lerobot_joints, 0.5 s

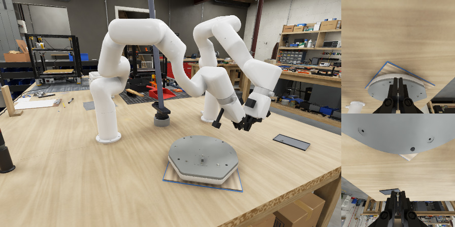R joints 37 24 15 110 39 25 106, 436 181 142, 0 56 -83, -100 0 0, 11. L joints 110 20 -108 142 50 56 58, 437 240 122, 0 -36 -93, 100 0 0, 2. Camera 978 -419 456, -84 41 -34, 43 90 2
{"right_j1.pos": 36.7, "right_j2.pos": 24.4, "right_j3.pos": 15.0, "right_j4.pos": 110.0, "right_j5.pos": 39.0, "right_j6.pos": 24.8, "right_j7.pos": 106.5, "right_grip.pos": 13, "left_j1.pos": 109.9, "left_j2.pos": 19.6, "left_j3.pos": -107.9, "left_j4.pos": 142.2, "left_j5.pos": 50.1, "left_j6.pos": 56.1, "left_j7.pos": 57.5, "left_grip.pos": 2}

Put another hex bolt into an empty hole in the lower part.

{"right_j1.pos": 37.5, "right_j2.pos": 26.5, "right_j3.pos": 15.0, "right_j4.pos": 108.8, "right_j5.pos": 38.8, "right_j6.pos": 23.6, "right_j7.pos": 106.6, "right_grip.pos": 13, "left_j1.pos": 109.9, "left_j2.pos": 19.6, "left_j3.pos": -107.9, "left_j4.pos": 142.2, "left_j5.pos": 50.1, "left_j6.pos": 56.2, "left_j7.pos": 57.5, "left_grip.pos": 0}
